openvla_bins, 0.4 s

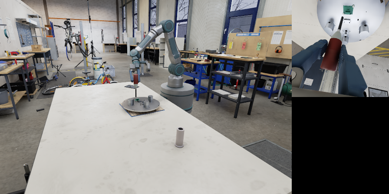R -64 -132 1340, 12 94 -33, 98 -6 19, 37. Base. Camera 530, 1 -94 -33

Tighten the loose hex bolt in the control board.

128 136 131 128 128 128 78 128 128 128
